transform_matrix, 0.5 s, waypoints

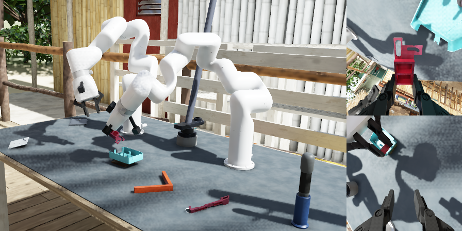R 374 -251 180, -1 44 -90, 70 -64 -33, 41. L 398 -97 136, -4 -72 -70, 85 34 -40, 31. Camera 1287 1017 518, -74 -64 -22, -66 75 4
right matrix: 0.718 0.696 -0.013 0.374 0.628 -0.640 0.442 -0.251 0.300 -0.325 -0.897 0.180; gripper: 0.041
left matrix: -0.519 0.854 -0.039 0.398 0.609 0.338 -0.718 -0.097 -0.600 -0.396 -0.695 0.136; gripper: 0.031

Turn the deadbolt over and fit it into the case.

right matrix: 0.649 0.761 -0.003 0.370 0.761 -0.649 0.018 -0.269 0.012 -0.014 -1.000 0.189
left matrix: -0.201 0.979 -0.027 0.388 0.945 0.187 -0.269 -0.089 -0.258 -0.079 -0.963 0.111; gripper: 0.000
